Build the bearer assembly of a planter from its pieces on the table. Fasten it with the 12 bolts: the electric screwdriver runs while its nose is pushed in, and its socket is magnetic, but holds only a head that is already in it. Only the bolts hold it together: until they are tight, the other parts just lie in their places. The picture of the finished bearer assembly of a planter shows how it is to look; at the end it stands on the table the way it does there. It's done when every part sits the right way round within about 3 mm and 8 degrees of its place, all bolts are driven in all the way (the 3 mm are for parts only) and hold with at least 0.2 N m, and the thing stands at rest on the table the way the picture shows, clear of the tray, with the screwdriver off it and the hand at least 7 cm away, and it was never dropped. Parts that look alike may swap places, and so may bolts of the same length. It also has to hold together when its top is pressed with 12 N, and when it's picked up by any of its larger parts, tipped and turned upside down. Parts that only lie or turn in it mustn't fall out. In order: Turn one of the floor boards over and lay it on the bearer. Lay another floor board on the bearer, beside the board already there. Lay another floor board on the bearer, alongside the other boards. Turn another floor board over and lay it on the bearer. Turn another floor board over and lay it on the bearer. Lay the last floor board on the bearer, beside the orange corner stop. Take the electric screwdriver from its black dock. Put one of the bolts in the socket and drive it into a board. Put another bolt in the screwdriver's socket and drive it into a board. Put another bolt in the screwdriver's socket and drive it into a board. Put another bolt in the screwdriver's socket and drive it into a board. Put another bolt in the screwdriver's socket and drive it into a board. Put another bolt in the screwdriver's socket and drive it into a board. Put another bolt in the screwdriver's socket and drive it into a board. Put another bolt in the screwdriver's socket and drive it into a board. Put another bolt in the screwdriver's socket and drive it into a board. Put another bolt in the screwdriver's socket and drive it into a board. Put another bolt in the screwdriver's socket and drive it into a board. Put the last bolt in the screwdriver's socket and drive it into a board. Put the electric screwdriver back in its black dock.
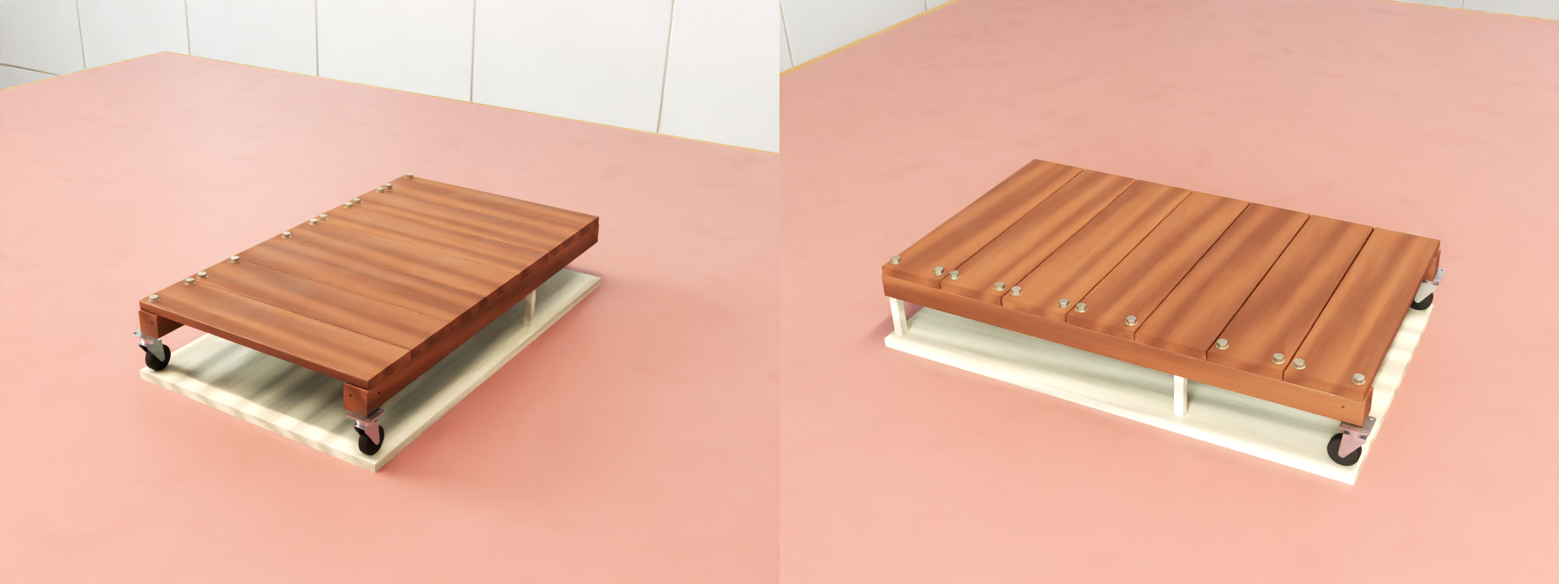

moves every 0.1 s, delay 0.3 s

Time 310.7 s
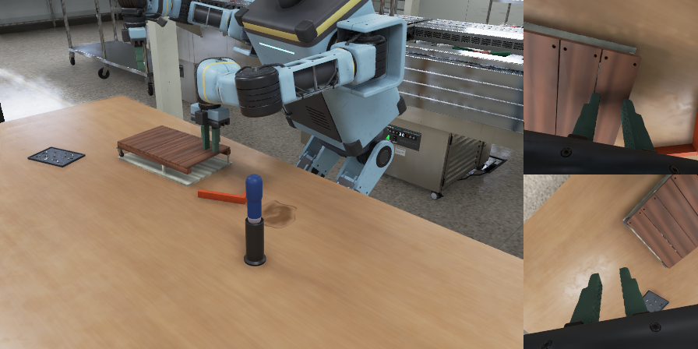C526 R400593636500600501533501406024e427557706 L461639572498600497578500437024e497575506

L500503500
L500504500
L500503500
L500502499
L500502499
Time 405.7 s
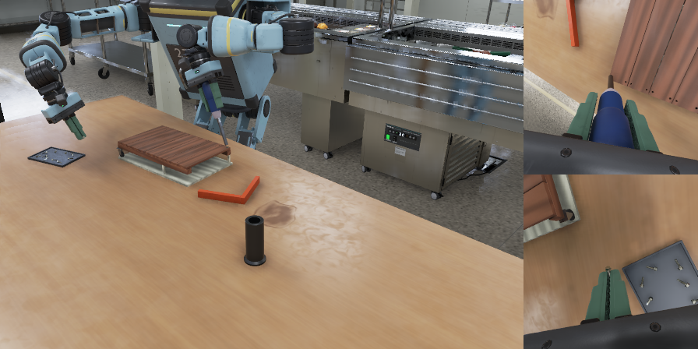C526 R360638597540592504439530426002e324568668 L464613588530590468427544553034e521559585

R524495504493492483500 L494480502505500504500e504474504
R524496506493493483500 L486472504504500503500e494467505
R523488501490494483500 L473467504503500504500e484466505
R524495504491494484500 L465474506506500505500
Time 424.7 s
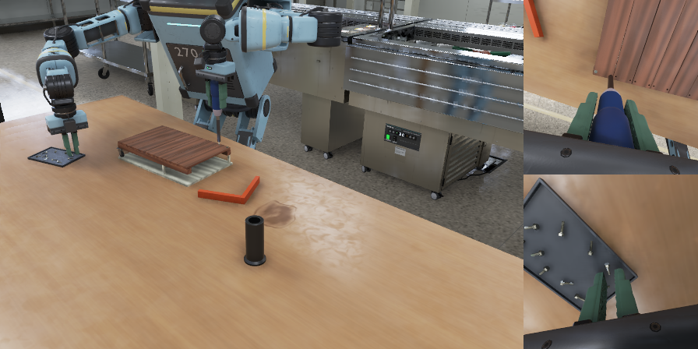C526 R350651595500600500583500556012e328579666 L466610584500600500420500560034e543556593

L499502500
L499503500
hold
L500504500
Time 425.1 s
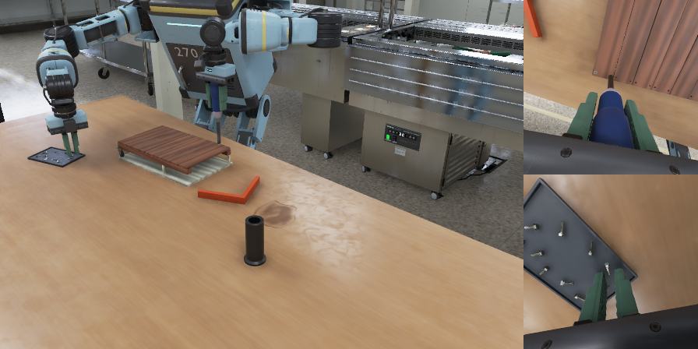C526 R350651595500600500583500556012e328579666 L466611584501600500420500560034e543557593

hold
L500499500500500500500
hold
hold
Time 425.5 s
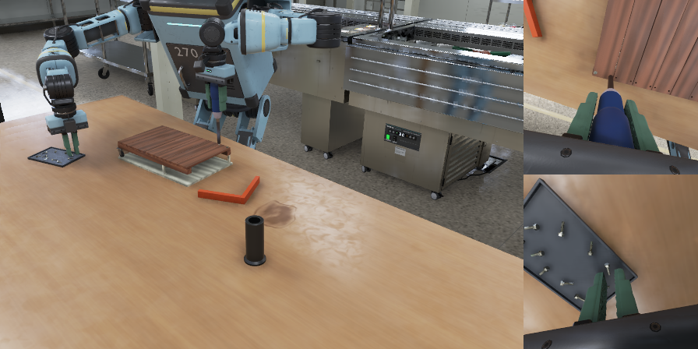C526 R350651595500600500583500556012e328579666 L466611584501600500420501560034e542557593

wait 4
L499502500500500501500
L499504500
L499505500
L499505499
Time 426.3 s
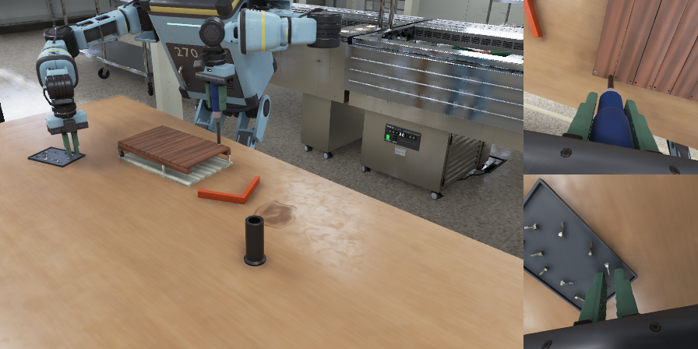C526 R350651595500600500583500556012e328579666 L466611584501600500420501560034e542557593

L499505499
hold
hold
hold
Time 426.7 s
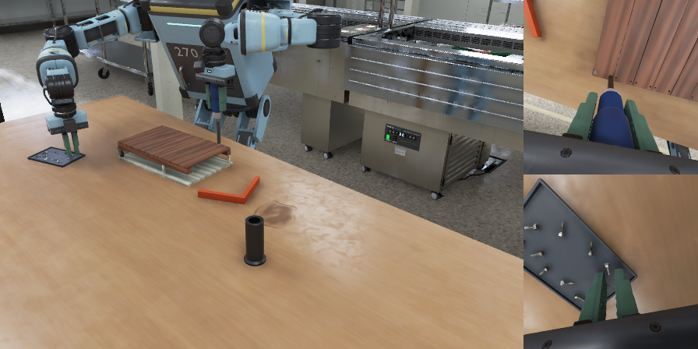C526 R350651595500600500583500556012e328579666 L466612584501600500420501560034e542557593

hold
L500504500e501513500
R500501500 L500505500
R500502500
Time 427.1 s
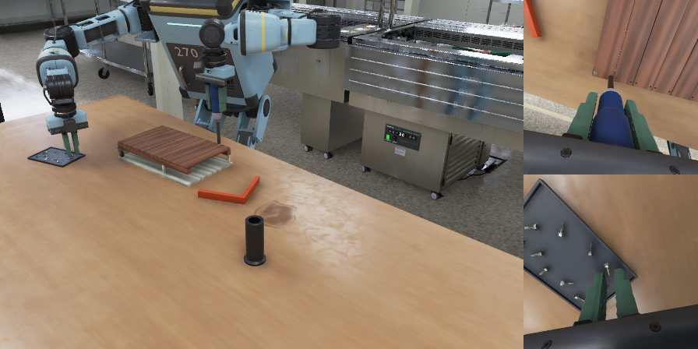C526 R350651595500600500583500556012e328579666 L466612584501600500420501560034e542557593

R499503499
R499504499 L499505500
R499503499
R499503499
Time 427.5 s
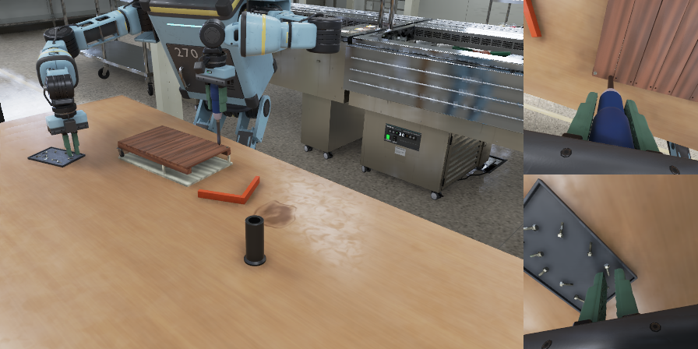C526 R350651595500600500583500556012e327579666 L466612584501600500420501560034e542560593

R499503500 L499506499
R500502500
R500503500
hold
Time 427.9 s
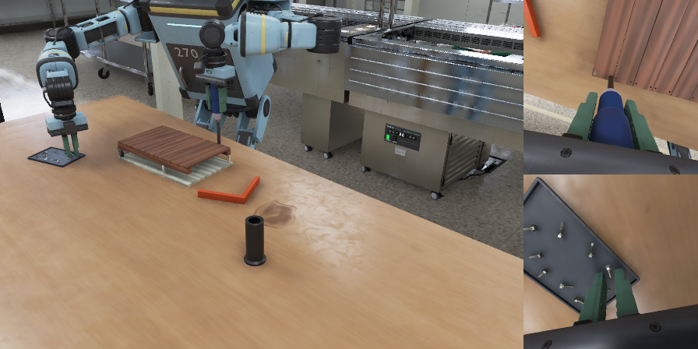C526 R350653595500600500583500556012e328580666 L466612584501600500420501560034e542560592

R500501500
hold
hold
hold
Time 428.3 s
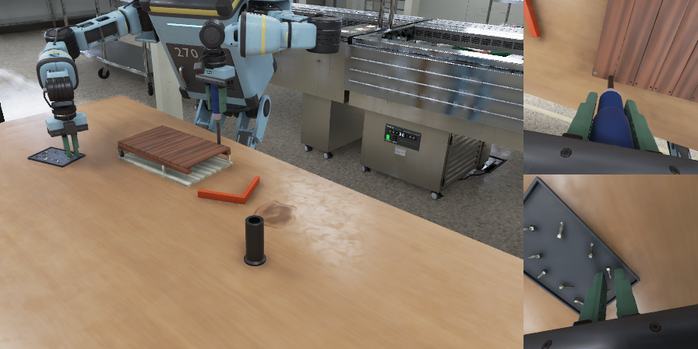C526 R350653595500600500583501556012e328580666 L466612584501600500420501560034e542560592

hold
hold
R500501500500500500496
hold
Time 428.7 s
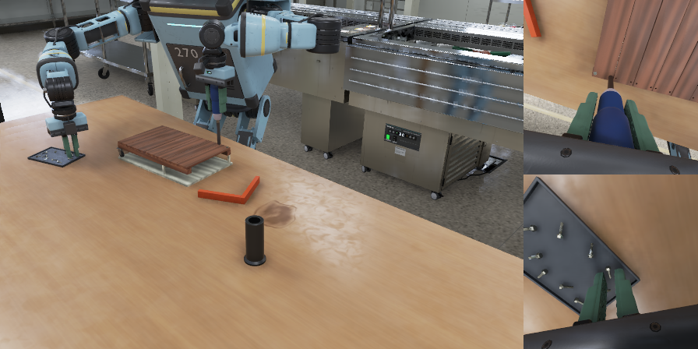C526 R350653595500600500583500556012e328580666 L466613584501600500420501560034e542560592

R500501500501500500497 L499505500
hold
R500501500500500500497 L499506500
hold
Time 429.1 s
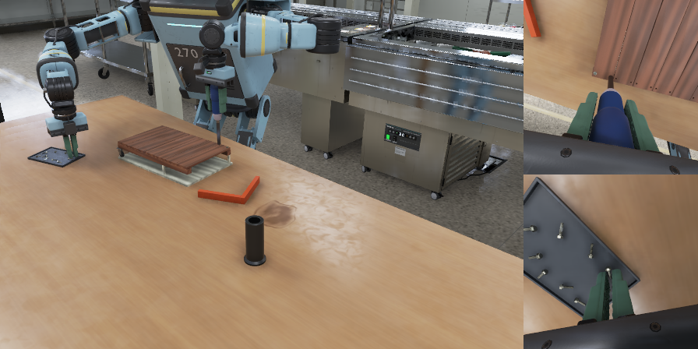C526 R350653595500600500583501556006e328580667 L466613584501600500420501560034e542560592

R500500500
R500497499500500500504
R500492499
R500486499
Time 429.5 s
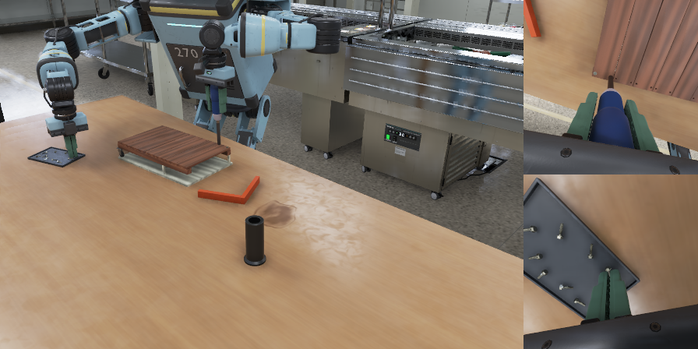C526 R350653595499600500583501556002e328580666 L466613584501600500420501560034e542560592

R501482499
R500480499
R499481500
R500488500 L500506499
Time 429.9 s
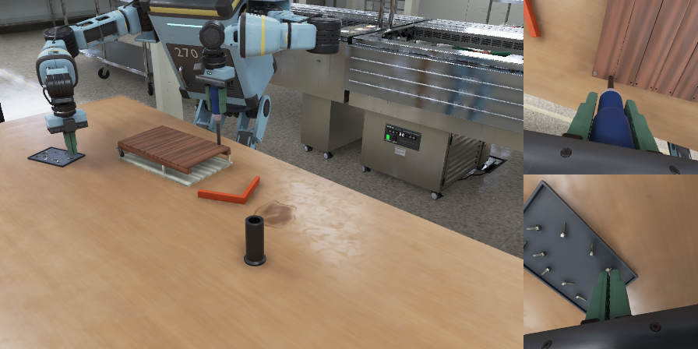C526 R350650595499600500583501556002e327579667 L466613584501600500420501560034e542560592

R500496500
hold
hold
hold
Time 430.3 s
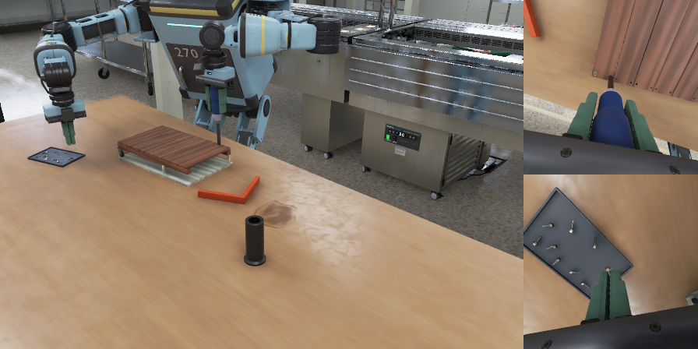C526 R350642595499600500583501556002e326575667 L466613584501600500420501560034e542560592

hold
hold
hold
hold
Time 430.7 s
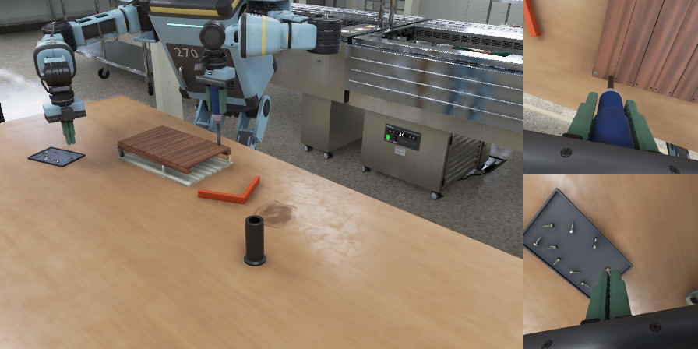C526 R350642595499600500583501556002e326575667 L466613584501600500419501559034e542561593

hold
hold
hold
hold
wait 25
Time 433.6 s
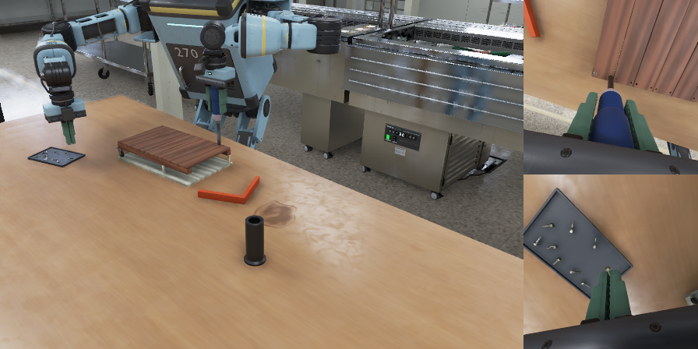C526 R350642595499600500583501556002e326575667 L466613584501600500420501560034e542561593

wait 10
L499505500
R500497499 L498502500500500500500
R500492500500501499500 L497498501500500498500
R507492502501507494500 L494496502499500495500
R518495504503516487500 L490497503497501491500
R525498505504521483500e498506504 L486498503497501487500
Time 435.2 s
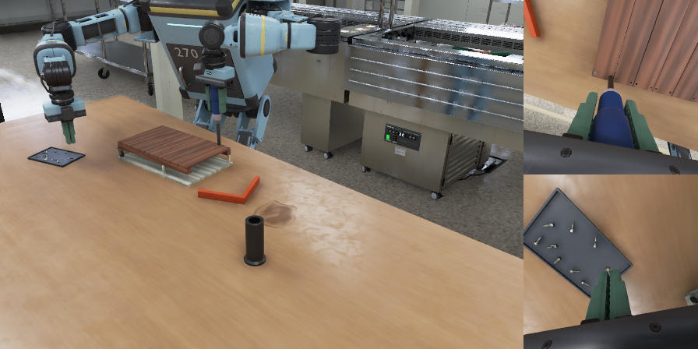C526 R350641595500600500583501556002e326575667 L466613584502600500420501560034e542560592

R527499506505523482500 L484499503496500484500e454488486
R527499506507523482500 L483501504496500483500e451483489
R527498505508523482500 L483502504495500484500e450481492
R527498504510522482500 L486504503496500486500e457485496
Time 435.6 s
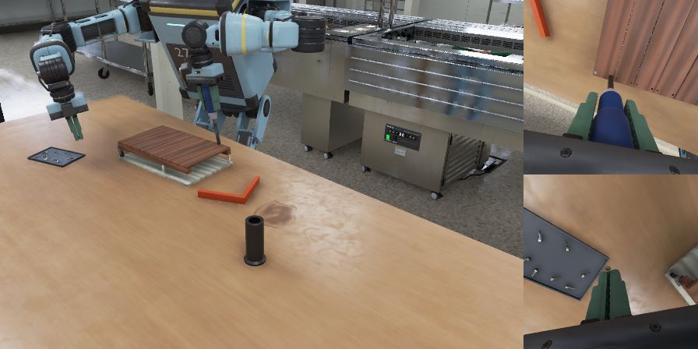C526 R358639596519598502592481534002e325576669 L461612585519598496422517560034e531558588

R526497506511522482500 L490503503497500489500e467490499
R525491502511522483500e499509506 L494499502498500494500e480489501
R525498505514521484500 L498501502e490492501
R523495504515521484500 L499494501501500501500e500488502
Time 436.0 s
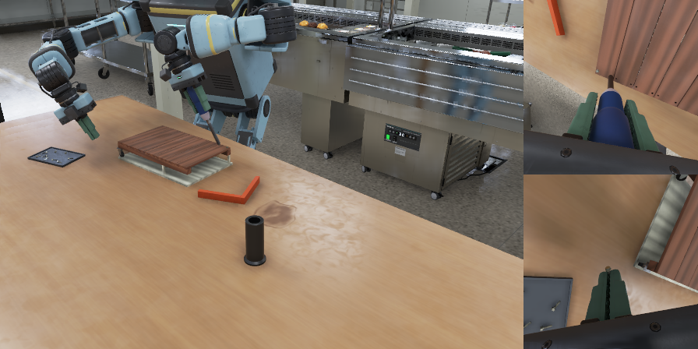C526 R370638598546589503589454497002e324582671 L455613587541591490429539558034e510552584

R521489500515520484500e499511506 L498484500501500505500
R522494502517519483500 L494479502502500506500e506480505
R522493502517519484500 L487470504502500505500e496469508
R519487501517518484500 L474463506501500507500
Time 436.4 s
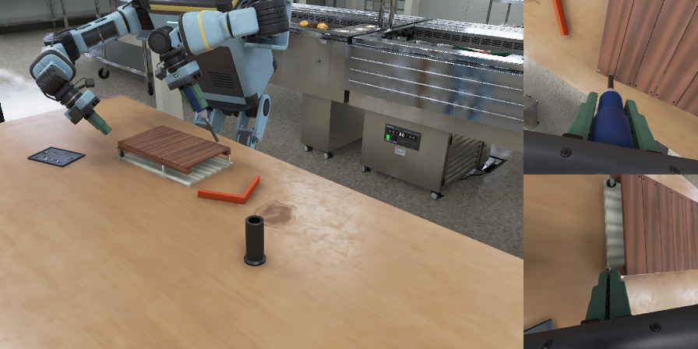C526 R380634600567575501569439460002e325585673 L453611587543590489429540558034e505547585

R518493503519517484500 L464471511502500509500
R518493500520516484500 L458475512503500512500
R518491500521515484500 L455476512503501513500e482491505
R517491501521515484500 L456478512503501514500
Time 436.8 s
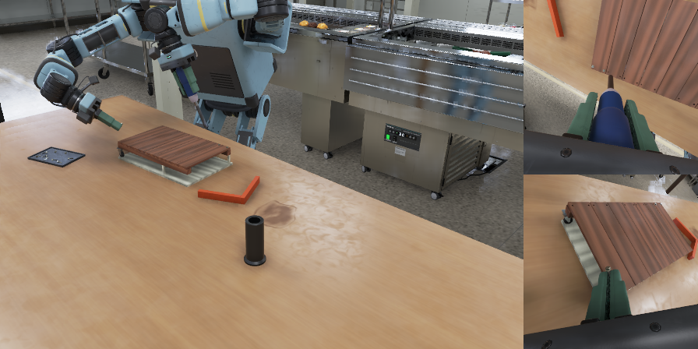C526 R389631601583556498537442428002e325590676 L446599590533594492426531559034e504537587

R515491501521514484500e500510508 L456479514503500514500
R514490499521513484500 L457480513503500513500
R516493498522512484500 L459484512503500510500
R516495497520510485500e509522507 L468492509502500507500
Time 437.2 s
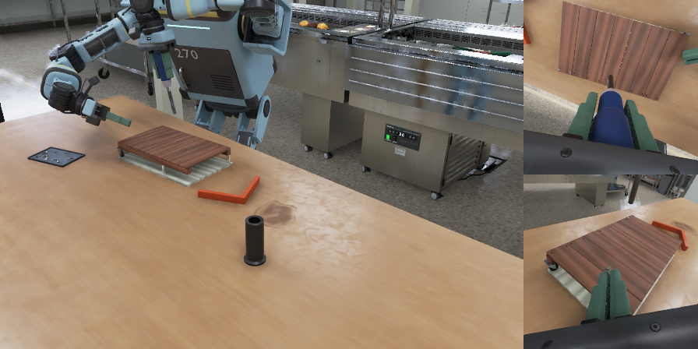C526 R397627601593536492506464407002e325597678 L426589595514599496422513561034e496534589

R516496497515507489500e511523506 L481499506
R515500498508504494500 L492505502
R513501498503502497500 L498506500
R508502499 L500506499
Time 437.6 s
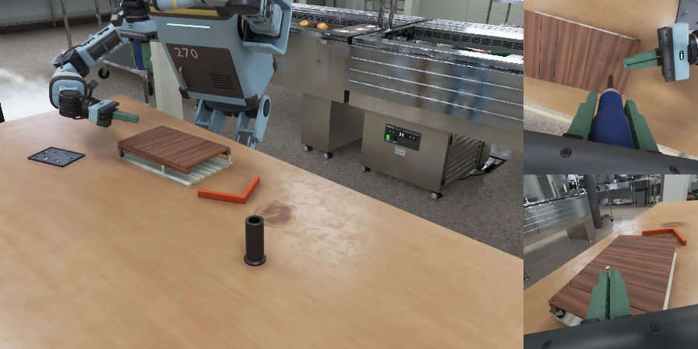C526 R403624600597518484485495401002e327602681 L410584600501600500421501561034e487533591

R504501499 L499505499
R501500500 L499503500
L500502500
hold
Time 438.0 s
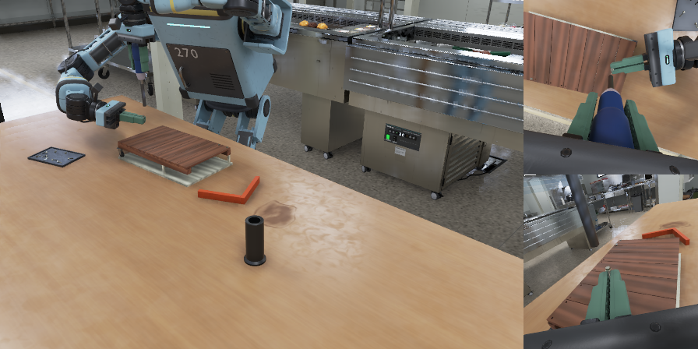C526 R408625599597514482482501402002e330607681 L409587600501600500421501561034e485534591

hold
hold
hold
hold
hold
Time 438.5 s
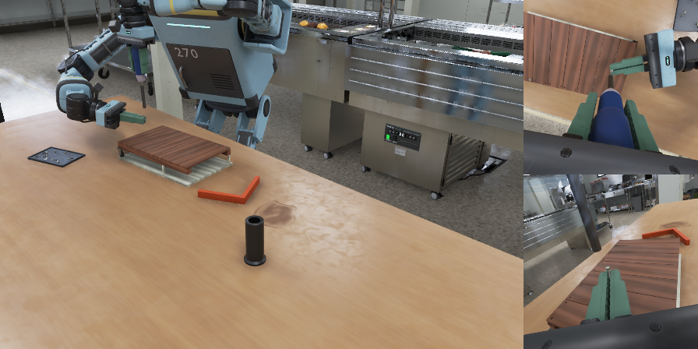C526 R408625599597514483482500402002e330607681 L409588600501600500421501561034e485535591

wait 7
L500501500
L498506497
L498511495
L499511497
L500509499
L500507500
L500506500
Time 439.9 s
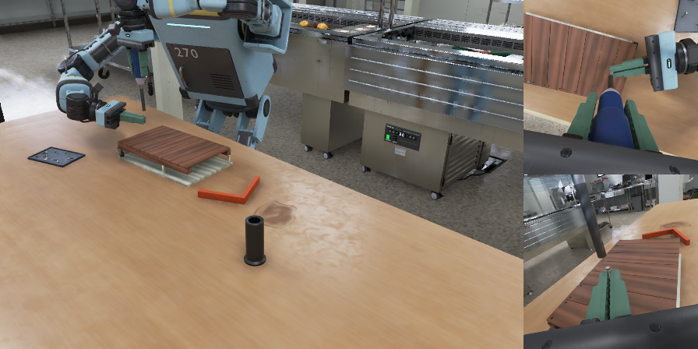C526 R408625599597514483482500402002e330607681 L408591599501600500421501561034e485536590

L499506500
L499507500
L499507500
hold
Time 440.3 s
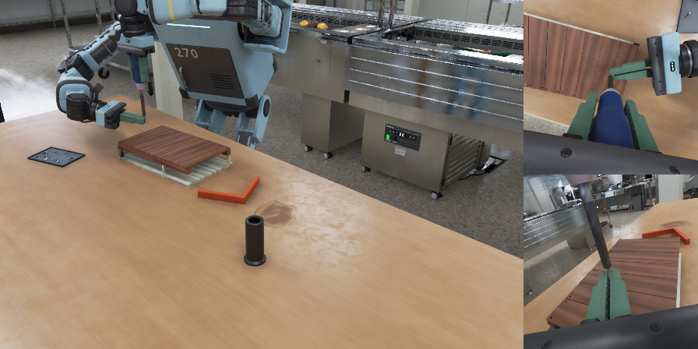C526 R408625599597515483482500402002e330607681 L408594599501600500421501561034e485538590

L500504500
L500502499
L500499499
L500496499
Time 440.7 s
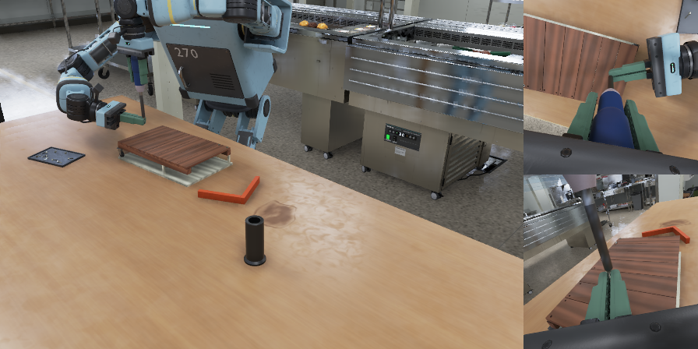C526 R408625599597515482482500402002e330607681 L408595599501600500421501561034e484539590

hold
L500499500
hold
hold
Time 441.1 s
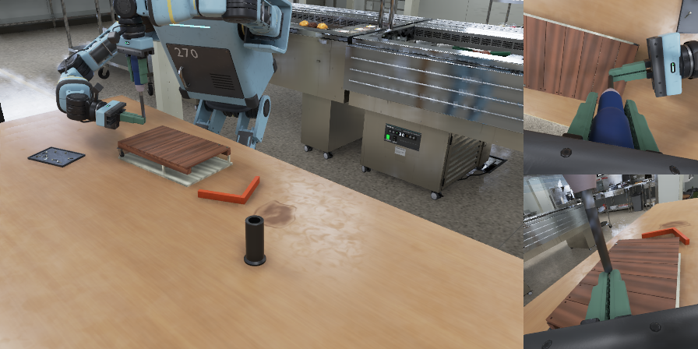C526 R408625599597515482482500402002e330607681 L408595598501600500421500561034e484538590

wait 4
R500500500500500501514
R500500500500500501510
hold
R500500500
R497499500 L501497500
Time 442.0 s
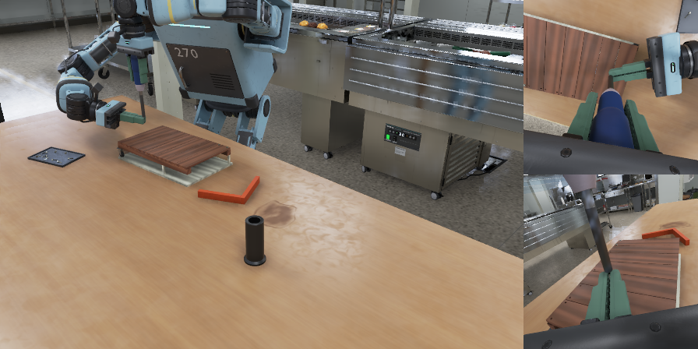C526 R408625599597515482482500402002e330607681 L408595598501600500421500561034e484538590

R491498501 L504491499
R482500502498499503500 L512488497
R472505500492496510500 L528492495
R466510497487493517500 L540497493e540497495
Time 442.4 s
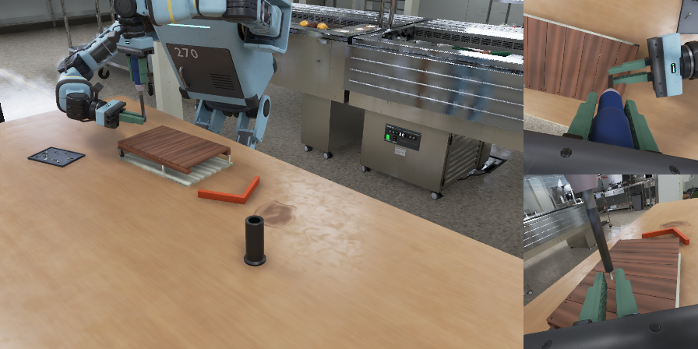C526 R408625599597515482482500402012e329606681 L408594598501600500421501561034e484538590

R467515494484491521500 L543499492
R467518493484489523500 L543502492
R466518492485488524500 L542505492
R465517491486487524500 L543506492
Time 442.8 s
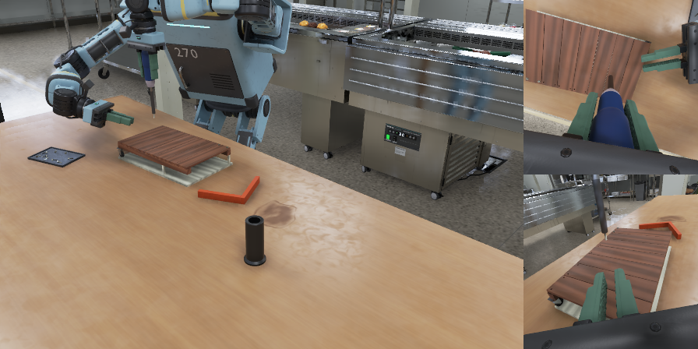C526 R396627599595527486489487401012e326602681 L419591596500600499421501561034e496536588

R463515492486486524500 L544505491e544506504
R462514492487486524500 L543505491
R460514491489486524500 L542506491
R460514492491485524500 L540508491
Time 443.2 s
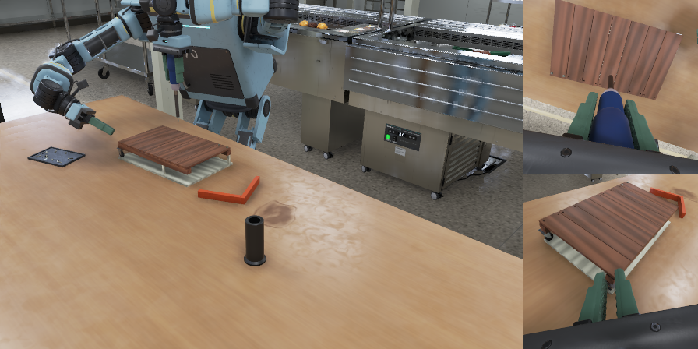C526 R381634595582556492515465408012e326595676 L438593592500600500421501561034e515539588

R457508490492484524500 L537507491
R456505490493485524500e503480486 L529508494
R456504491494485524500 L516509497e515504507
R453502492496485524500e504483489 L506508499
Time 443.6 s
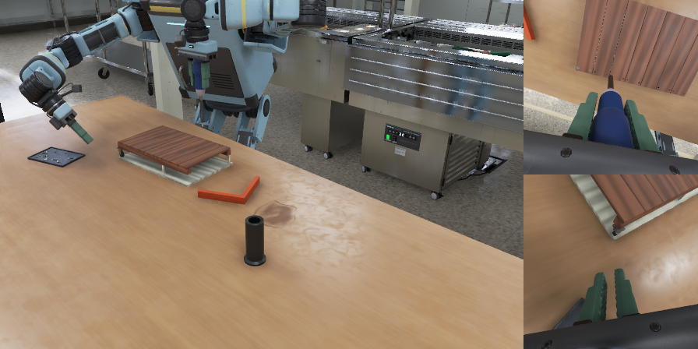C526 R364640592559581496548461421012e327587671 L456596588500600500421500561034e533543591

R453500493498485523500
R456498492498486522500 L500501500
R467508496500489518500 L501506501
R478509496500493513500 L500505501
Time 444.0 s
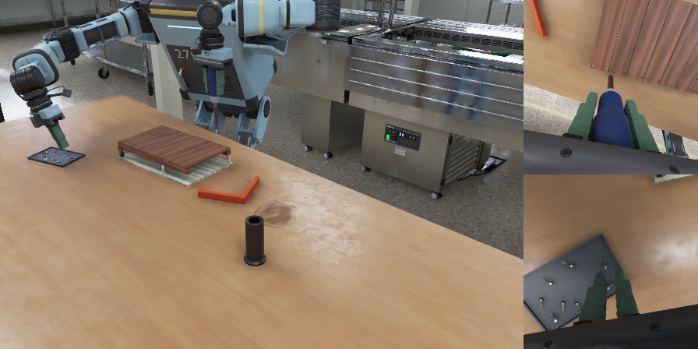C526 R344642588527596499576478439012e328580665 L465600587501600500421501561034e541546594

R490512498500497507500 L500505500
R498511499500499502500 L500504500
L499503500
L499501500
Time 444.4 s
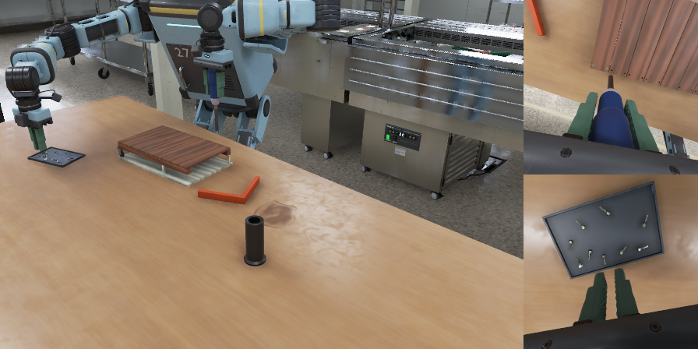C526 R329643585501600500588499453012e331576662 L465602587501600500421501561034e541546594

hold
hold
hold
hold
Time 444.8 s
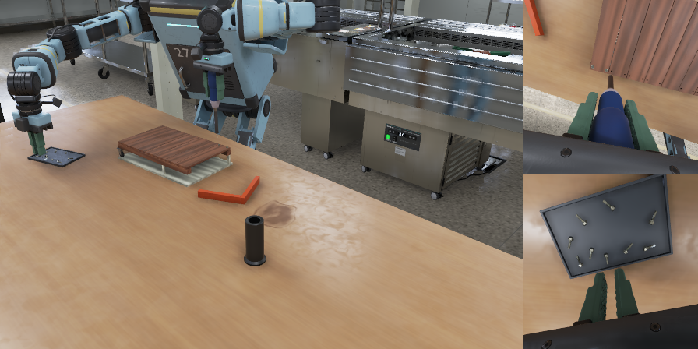C526 R328646585499600500589501454012e332578661 L464604587501600500421501561034e541547594

hold
hold
hold
hold
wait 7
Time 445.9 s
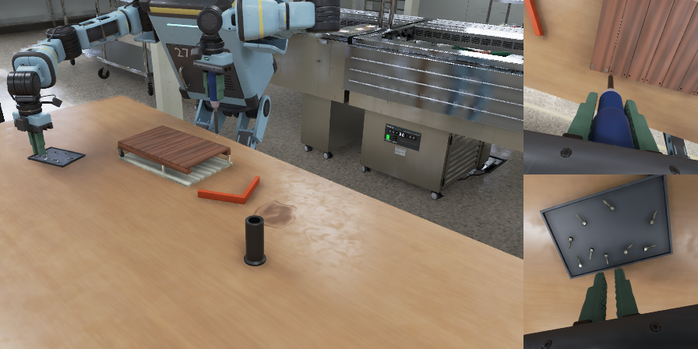C526 R328646585499600500589501454012e332578661 L464604587501600500421501561034e541547594

hold
hold
hold
hold
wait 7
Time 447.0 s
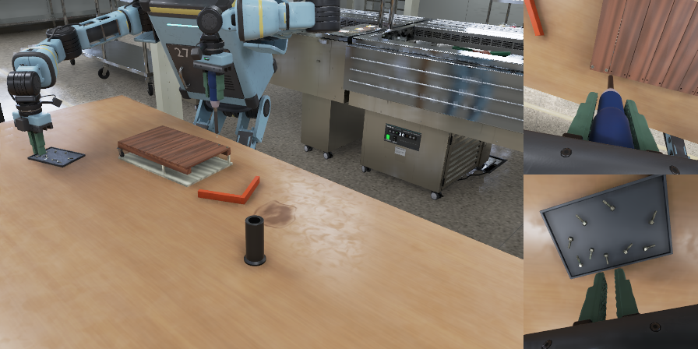C526 R328646585499600500589501454012e332578661 L464604587501600500421501561034e541547594

hold
hold
hold
hold
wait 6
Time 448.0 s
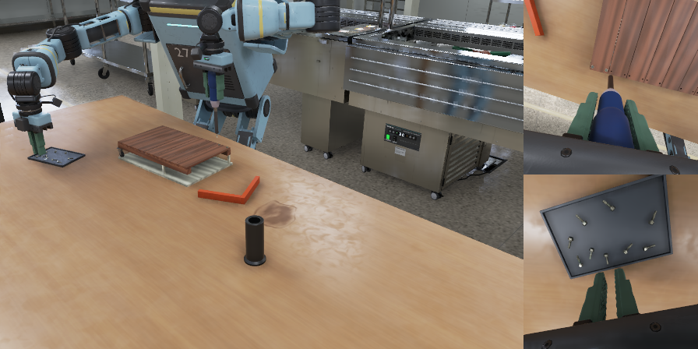C526 R328646585499600500589501454012e332578661 L464604587501600500421501561034e541547594

hold
hold
hold
hold
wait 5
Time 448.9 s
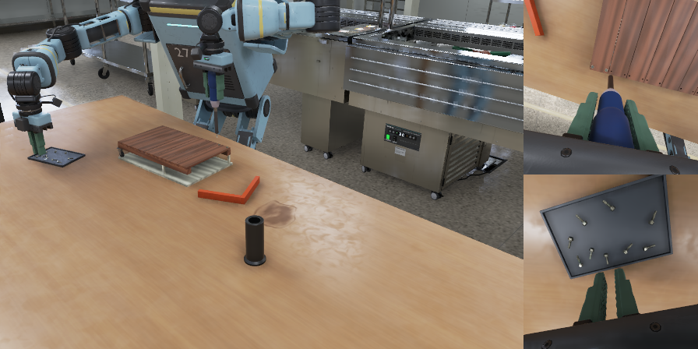C526 R328646585499600500589501454012e332578661 L464604587501600500421501561034e541547594

hold
hold
hold
hold
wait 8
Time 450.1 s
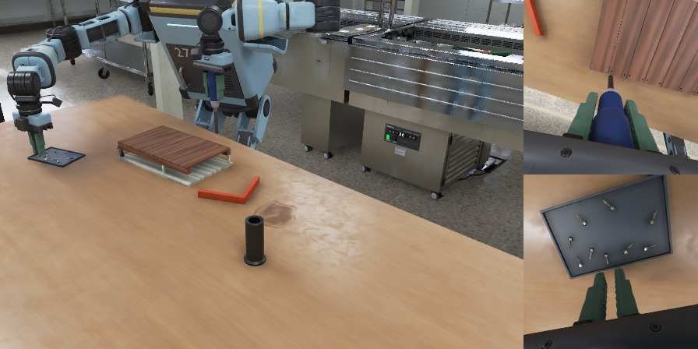C526 R328646585499600500589501454012e332578661 L464604587501600500421501561034e541547594

hold
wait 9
R500501500500500500495 L500500500
R500503500 L499502500
R501506501500501500500 L499504500
